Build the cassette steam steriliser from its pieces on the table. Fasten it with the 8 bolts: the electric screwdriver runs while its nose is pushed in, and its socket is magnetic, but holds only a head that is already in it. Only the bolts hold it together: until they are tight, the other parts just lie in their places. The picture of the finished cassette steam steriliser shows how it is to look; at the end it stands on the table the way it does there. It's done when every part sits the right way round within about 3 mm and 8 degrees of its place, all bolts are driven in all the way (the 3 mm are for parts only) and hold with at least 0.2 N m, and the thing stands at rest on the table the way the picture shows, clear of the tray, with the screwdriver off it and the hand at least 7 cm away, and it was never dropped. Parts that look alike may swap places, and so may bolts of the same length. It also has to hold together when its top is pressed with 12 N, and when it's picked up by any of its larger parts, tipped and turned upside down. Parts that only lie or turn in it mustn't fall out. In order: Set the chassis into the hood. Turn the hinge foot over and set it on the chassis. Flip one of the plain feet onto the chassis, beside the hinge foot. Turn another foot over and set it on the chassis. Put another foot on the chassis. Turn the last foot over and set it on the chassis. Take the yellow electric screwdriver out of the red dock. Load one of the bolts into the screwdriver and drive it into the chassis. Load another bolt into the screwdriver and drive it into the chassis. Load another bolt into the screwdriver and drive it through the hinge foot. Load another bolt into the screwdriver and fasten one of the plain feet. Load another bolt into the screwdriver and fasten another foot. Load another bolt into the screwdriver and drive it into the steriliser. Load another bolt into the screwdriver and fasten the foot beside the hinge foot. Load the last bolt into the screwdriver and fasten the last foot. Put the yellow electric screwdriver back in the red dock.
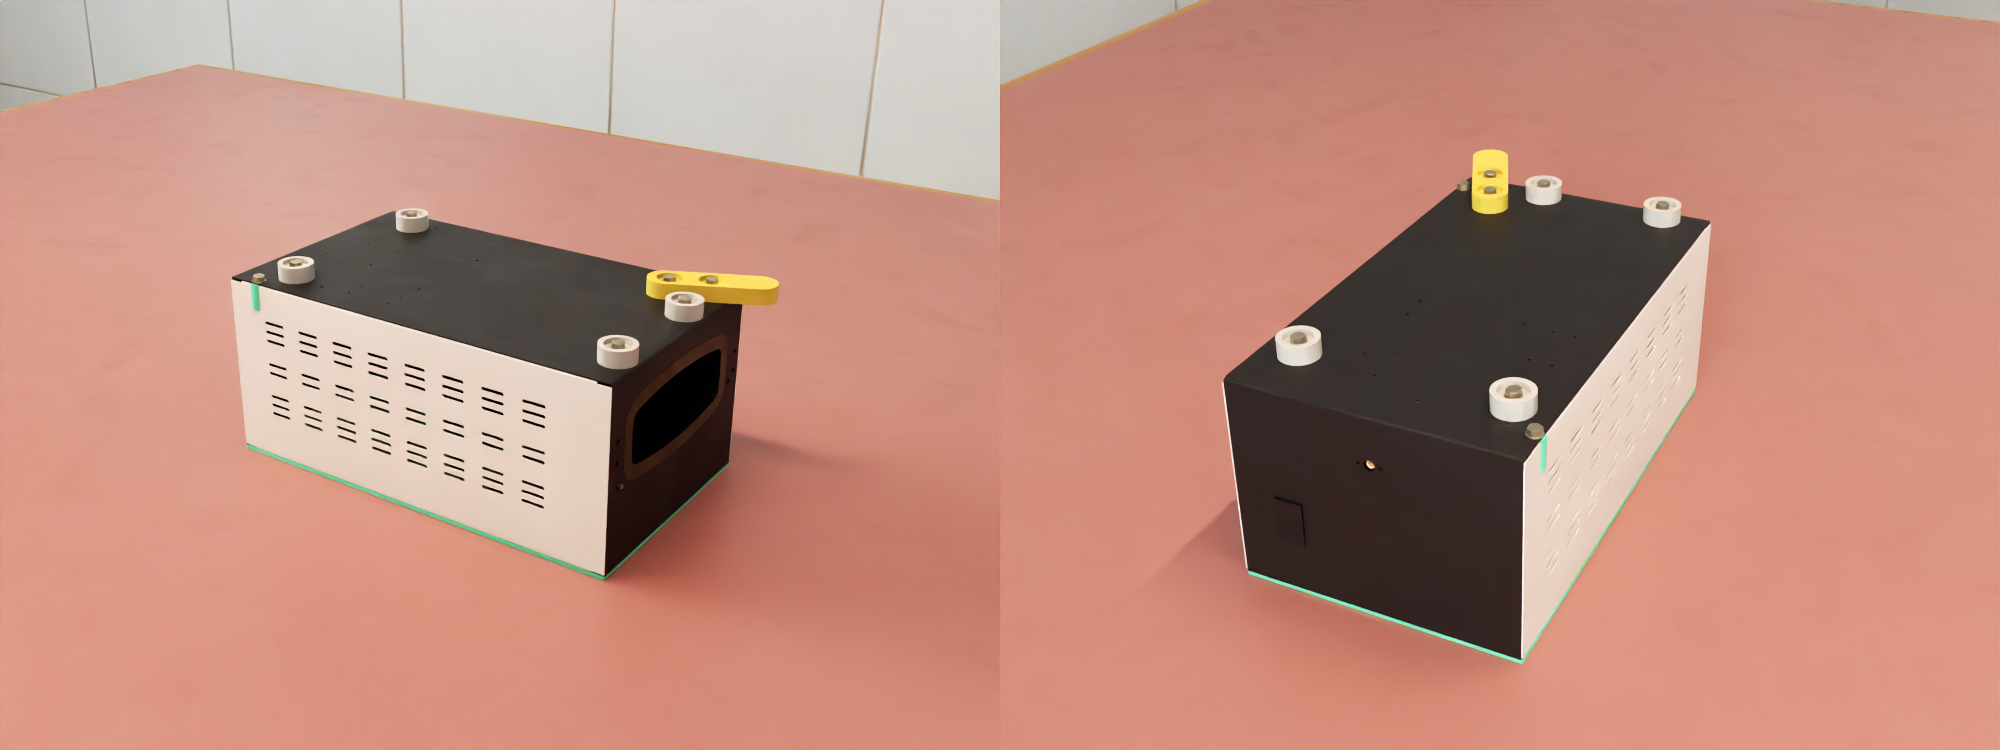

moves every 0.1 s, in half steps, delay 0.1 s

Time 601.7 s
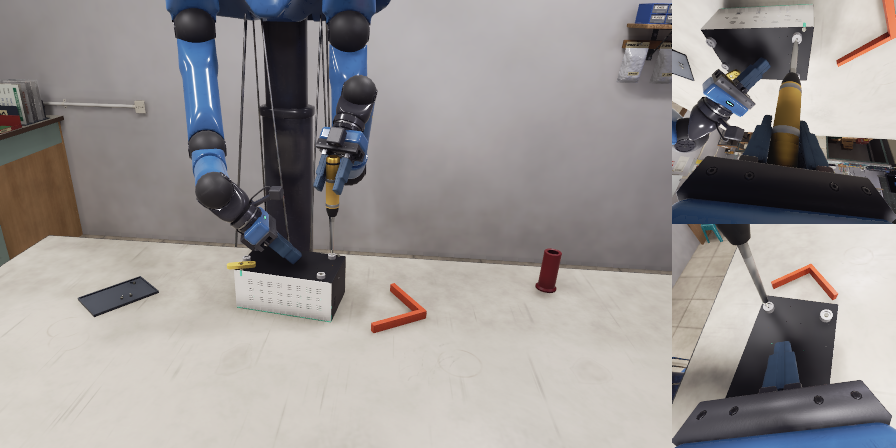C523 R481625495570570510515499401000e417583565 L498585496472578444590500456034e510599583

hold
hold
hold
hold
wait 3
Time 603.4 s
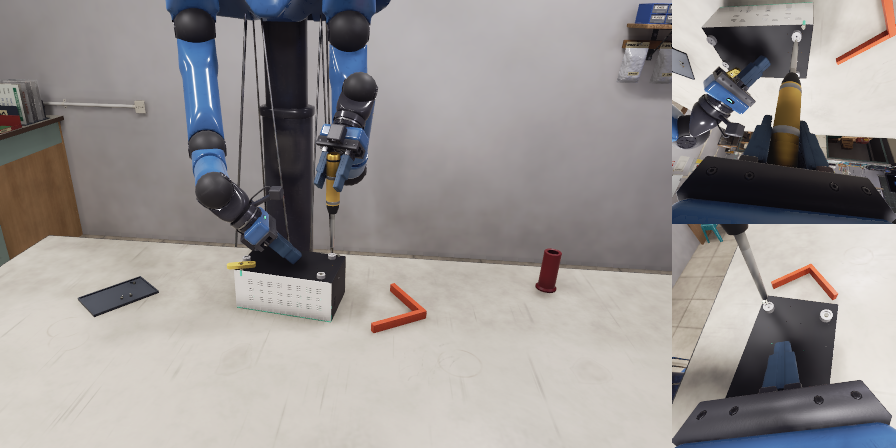C523 R481625495570570510515499401000e417583565 L498584496472578444590500456034e511599582

hold
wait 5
L500500500
L500504498
L500506498
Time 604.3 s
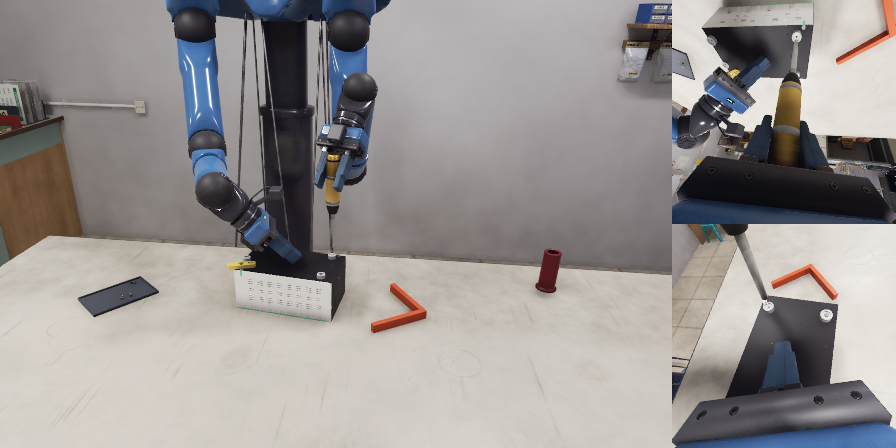C523 R481625495570570510515499401000e417583565 L498584496472578444590500456034e510599582

L500508500
L500508500
L500506500
L500504500
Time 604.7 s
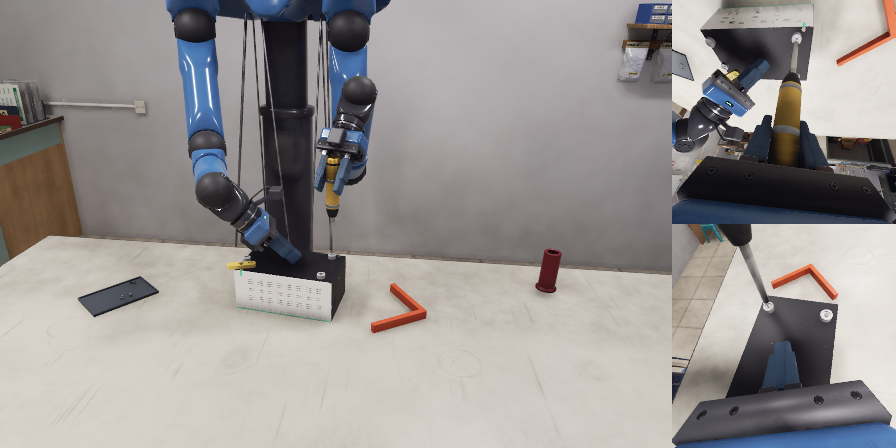C523 R481625495570570510515499401000e417583565 L498586496472578444590500456034e510599583

L502504498
L502504498
hold
hold
R500512502 L500504498
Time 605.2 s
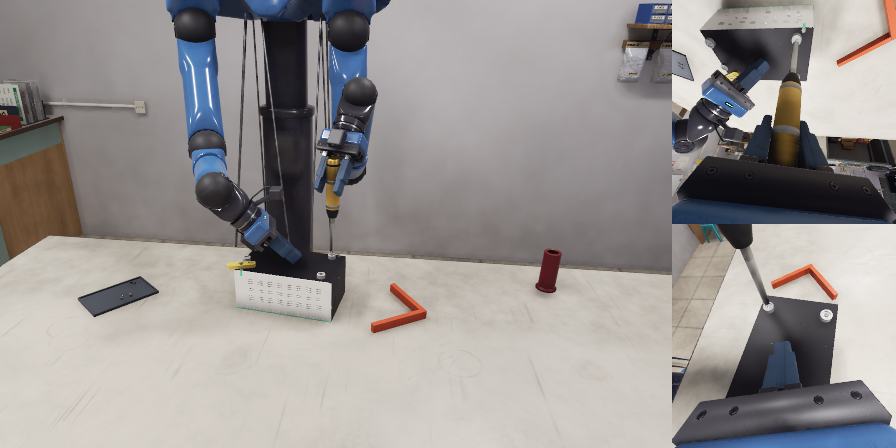C523 R481625495570570510515499401000e417583565 L498586496472578444590501456034e510599584

hold
hold
hold
R500510502
L502502498
L502500498
hold
L500498500
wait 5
L500494498
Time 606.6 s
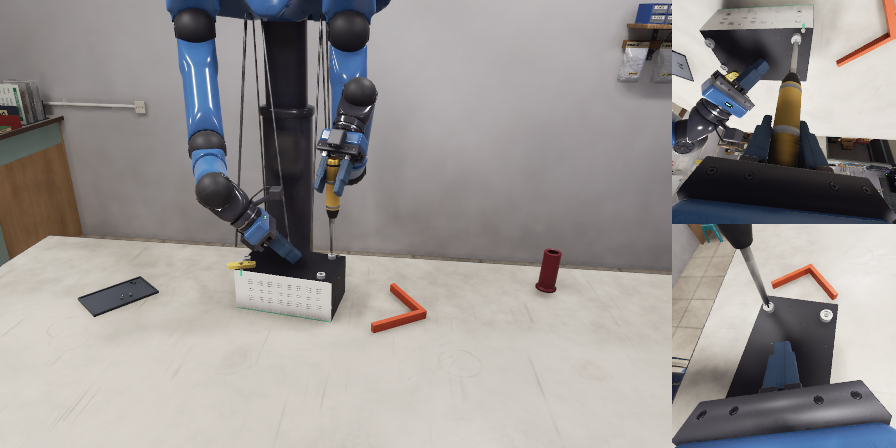C523 R481625495570570510515499401000e417583565 L498586496472578444590500456034e510599584

L500488498
L500488500
L500490500
hold
